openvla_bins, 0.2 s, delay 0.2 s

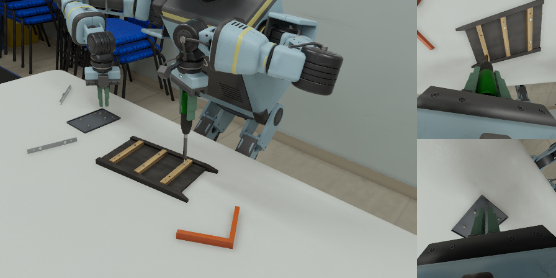R -357 -125 1477, -8 86 50, 96 -7 27, 8. L -57 -70 1148, -8 87 50, -52 -46 72, 31. Base. Camera 1461, 8 -86 -50

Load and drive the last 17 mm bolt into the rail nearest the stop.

128 128 128 128 128 128 20 128 131 130 128 128 128 0 128 128 128
